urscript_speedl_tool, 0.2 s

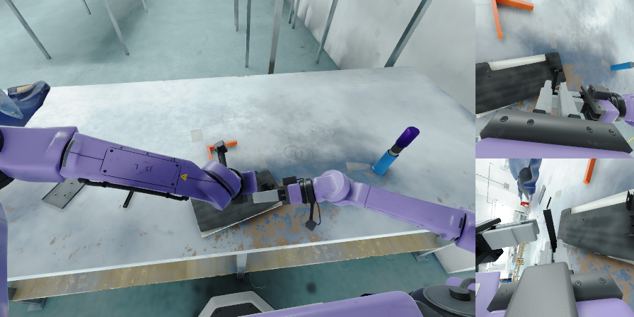R 59 546 288, -92 38 7, 36 78 51, 10. L 33 500 307, 36 79 50, 93 -37 -8, 16. Base. Camera 675, 0 78 62, 100 0 0

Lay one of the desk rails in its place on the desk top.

speedl(in_tool([0.000, 0.000, 0.000, 0.00, 0.00, 0.00]), a=5) # right
rq_move(255) # right
speedl(in_tool([0.005, 0.003, 0.014, 0.00, 0.00, 0.00]), a=5) # left
rq_move(212) # left
set_base([0.000, 0.000, 0.00])
